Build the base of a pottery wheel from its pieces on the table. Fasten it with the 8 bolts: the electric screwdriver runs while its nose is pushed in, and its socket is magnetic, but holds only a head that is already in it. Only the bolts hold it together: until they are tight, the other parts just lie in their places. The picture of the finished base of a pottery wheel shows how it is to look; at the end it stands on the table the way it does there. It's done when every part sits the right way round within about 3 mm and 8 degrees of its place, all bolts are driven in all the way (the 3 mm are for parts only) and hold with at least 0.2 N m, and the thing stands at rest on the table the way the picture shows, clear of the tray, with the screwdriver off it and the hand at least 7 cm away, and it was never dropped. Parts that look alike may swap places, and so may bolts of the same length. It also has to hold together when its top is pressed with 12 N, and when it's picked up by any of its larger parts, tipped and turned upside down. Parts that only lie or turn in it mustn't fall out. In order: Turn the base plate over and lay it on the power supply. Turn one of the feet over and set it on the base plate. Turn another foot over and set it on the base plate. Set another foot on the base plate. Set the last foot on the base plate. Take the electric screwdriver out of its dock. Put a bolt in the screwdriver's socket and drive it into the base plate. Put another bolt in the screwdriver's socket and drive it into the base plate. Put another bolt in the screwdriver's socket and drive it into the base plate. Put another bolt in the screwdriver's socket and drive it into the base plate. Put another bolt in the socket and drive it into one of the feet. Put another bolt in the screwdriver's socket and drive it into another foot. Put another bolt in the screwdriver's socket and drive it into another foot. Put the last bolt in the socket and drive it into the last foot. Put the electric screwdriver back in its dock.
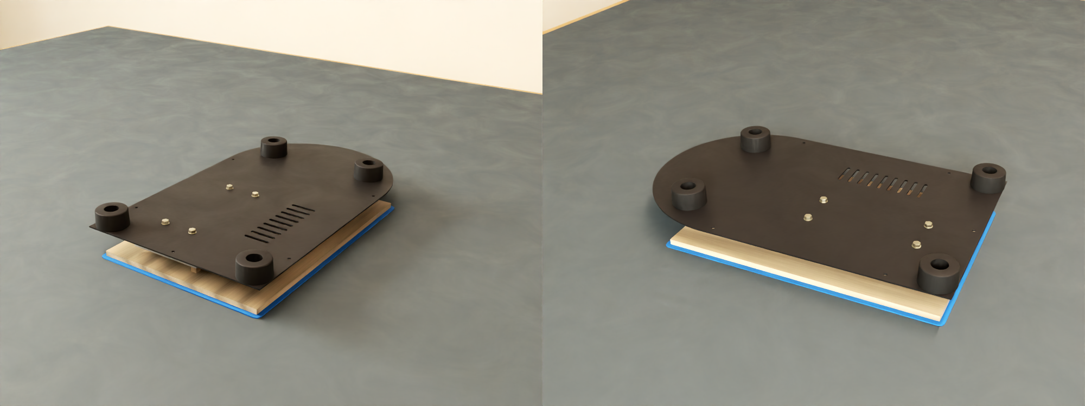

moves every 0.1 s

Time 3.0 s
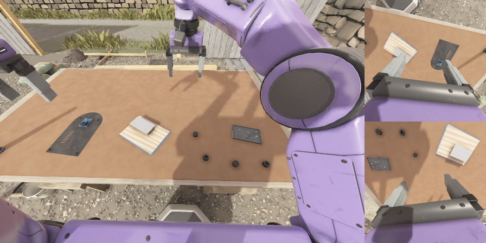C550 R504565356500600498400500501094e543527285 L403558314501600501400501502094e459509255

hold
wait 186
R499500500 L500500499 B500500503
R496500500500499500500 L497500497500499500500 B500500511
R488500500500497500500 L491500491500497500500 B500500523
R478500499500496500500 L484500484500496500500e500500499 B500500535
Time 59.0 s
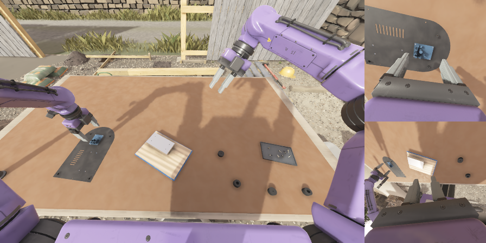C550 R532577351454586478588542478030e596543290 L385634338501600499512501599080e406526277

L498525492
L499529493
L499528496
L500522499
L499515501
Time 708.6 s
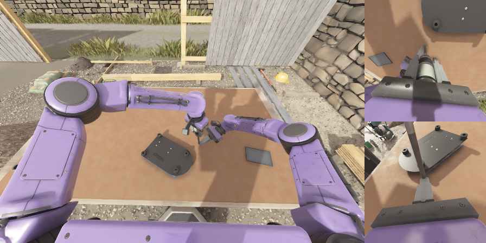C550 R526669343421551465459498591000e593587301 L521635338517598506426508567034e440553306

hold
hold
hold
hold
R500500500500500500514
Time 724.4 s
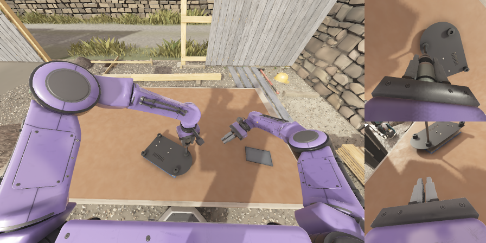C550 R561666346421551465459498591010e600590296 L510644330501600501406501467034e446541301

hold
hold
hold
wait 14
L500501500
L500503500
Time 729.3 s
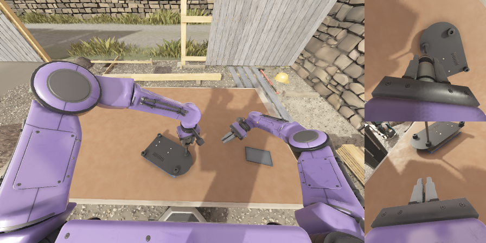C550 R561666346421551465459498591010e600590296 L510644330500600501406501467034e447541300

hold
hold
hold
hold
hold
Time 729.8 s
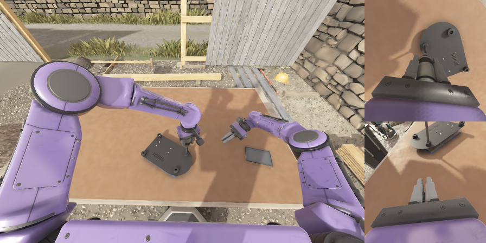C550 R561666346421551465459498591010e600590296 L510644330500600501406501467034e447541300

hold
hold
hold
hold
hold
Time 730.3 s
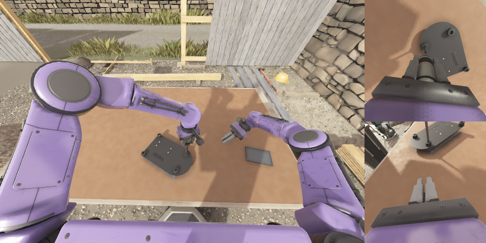C550 R561666346421551465459498591010e600590296 L510644330500600501406501467034e447541300

L500500500
L500502499
L499503499
L499505499
L499505500
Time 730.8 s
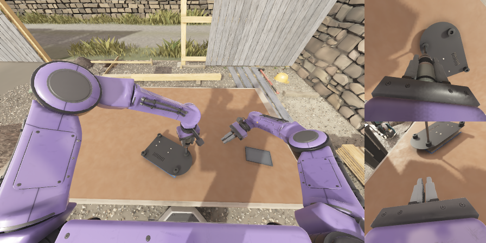C550 R561666346421551465459498591010e600590297 L510645330501600501406501467034e447541301

hold
L500504500
hold
hold
hold
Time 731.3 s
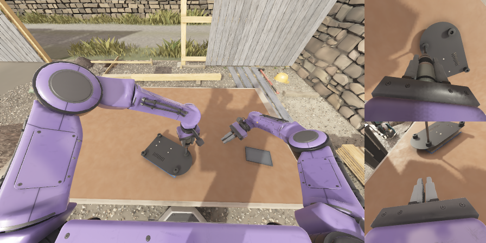C550 R561666346421551465459498591010e600590297 L510645330501600501406501467034e447541301

L500504500
hold
hold
hold
hold
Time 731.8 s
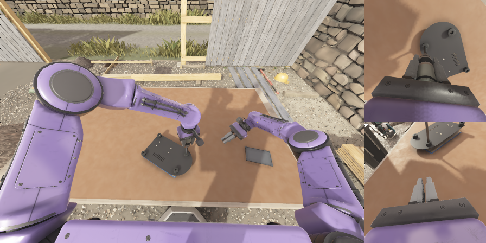C550 R561666346421551465459498591010e600590297 L510645330500600501406501467034e447541301

hold
L499504500
hold
hold
hold
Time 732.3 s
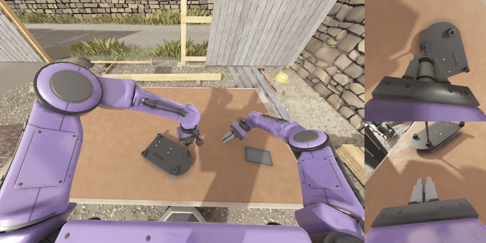C550 R561666346421551465459498591010e600590297 L510645330501600501406501467034e447541301

L499504500
hold
hold
hold
hold
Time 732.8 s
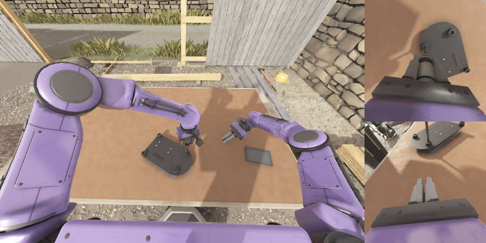C550 R561666346421551465459498591010e600590296 L510646330501600501406501467034e447541301

hold
hold
hold
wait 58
L500502500
L500500500
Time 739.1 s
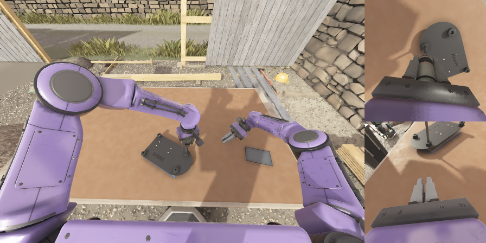C550 R561666346421551465459498591010e600590296 L510645330501600501406501467034e447541301

L500496500
L499493500
L500487499
L500477499e494491495
L501470498
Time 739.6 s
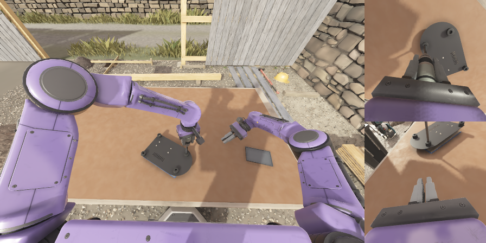C550 R561666346421551465459498591010e600590296 L510640330501600501406501467034e446539299

L500466498
L500467499
L499474500
L499483501
L500490501
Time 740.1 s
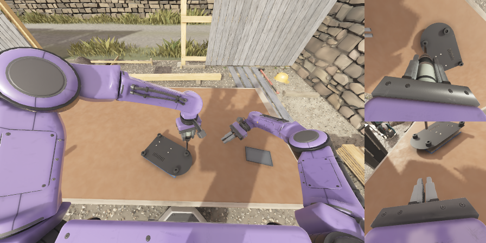C550 R561666346421551465459498591010e601590296 L510630330501600501406501467034e443534296

hold
L500498500
hold
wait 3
R499500500 L499499499500499500500 B504500505
R493500503500498500500 L494499500500498500500 B514500518
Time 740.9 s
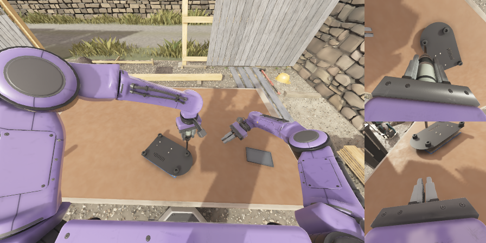C550 R561666347421551465459498591010e601590296 L510629330500600501406501467034e443534297

R482500509500496500500 L484500502499496500500e487498500 B528501535
R471501516499494500500 L475501506499494499500 B539501545
R469502517499493499500 L473502507499494499500 B545501549
R476502512 L479501503499495500500 B545501551
R486499504501497500500 L489498497500497501500 B539501546
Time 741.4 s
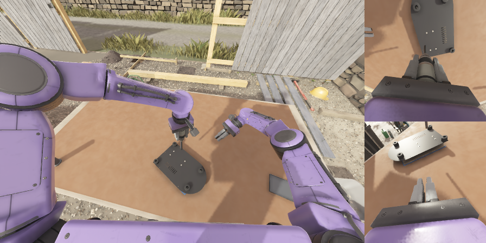C551 R552667350424551459452499588010e592594295 L502630330501600500408501460034e439532292

R499498497501500500500 L500497495 B527500532
R514498491501503500500 L512497495501503501500 B513499514
R528498485501506500500 L524497495501506500500
R532498484501507501500 L528497495501507500500e516508505
R524499488 L522498497500505500500
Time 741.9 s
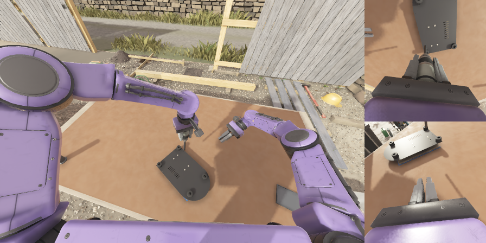C550 R558666348422551464457498590010e596591299 L508629330500600501406500465034e440533296

R512500494500503500500 L510499500
R503500499
hold
R502499498 L501499499
L503498498501501500500
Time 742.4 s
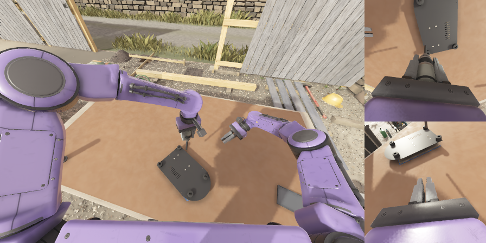C550 R561666346422551465458498591010e600589296 L510629330500600500406500466034e443534296

R503500498
L501499500
hold
hold
B500500500
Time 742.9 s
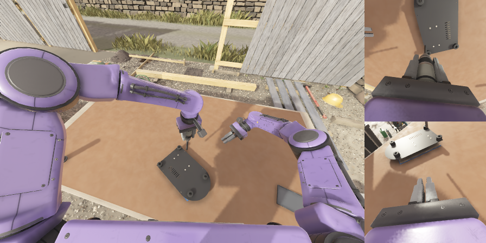C550 R562666346422551465458498591010e600589296 L510629330500600501406501467034e443534296

hold
hold
hold
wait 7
L495498499
L489498499500501499500
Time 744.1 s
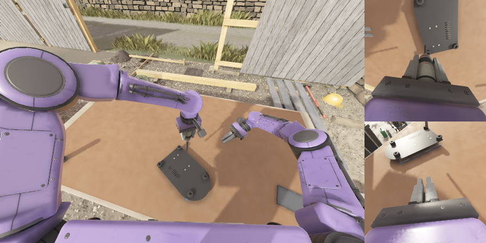C550 R561666346422551465458498591010e600589296 L510629330500600501406501467034e443534296

L476499499500501498500
L462499498500502497500
L449500497500503496500e448496491
L441500496501504495500
L438498496501504495500
